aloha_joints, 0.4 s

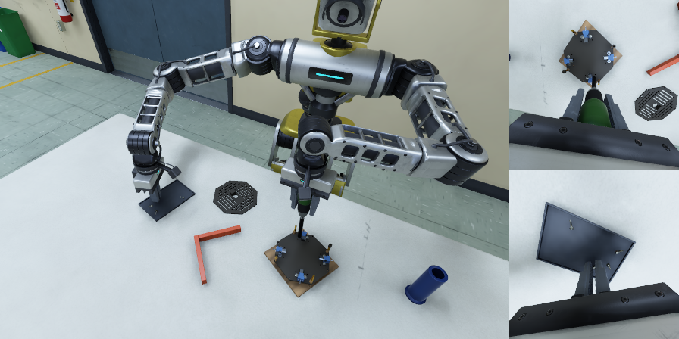R joints 48 68 -59 91 -107 82 -84, 429 -420 24, 1 -4 -100, 97 25 1, 6. L joints 83 15 -81 94 -97 102 68, 420 21 155, 0 7 -100, -17 -98 -7, 36. Torso joints 363. Base. Camera 856 24 658, -70 -21 -68, -32 95 4
[1.451, 0.270, -1.406, 1.647, -1.689, 1.776, 1.187, 0.33, 0.842, 1.184, -1.033, 1.585, -1.865, 1.423, -1.466, 0.06, 0.363, 0.000, 0.000, 0.000]

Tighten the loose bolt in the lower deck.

[1.451, 0.268, -1.406, 1.645, -1.690, 1.776, 1.186, 0.24, 0.824, 1.178, -1.042, 1.603, -1.878, 1.405, -1.440, 0.05, 0.363, 0.000, 0.000, 0.000]
